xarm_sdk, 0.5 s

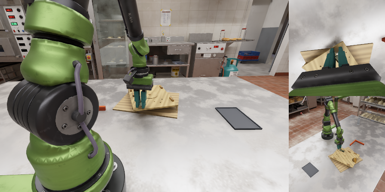R 309 -120 50, 0 0 -100, 24 97 0, 14. Camera -174 -122 314, 90 -2 -43, -3 -100 -1
arm.set_servo_cartesian([308.9, -119.6, 50.5, -180.0, -0.2, 166.1])
arm.set_gripper_position(128)

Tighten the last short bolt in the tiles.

arm.set_servo_cartesian([307.9, -123.6, 50.5, -180.0, -0.1, 182.3])
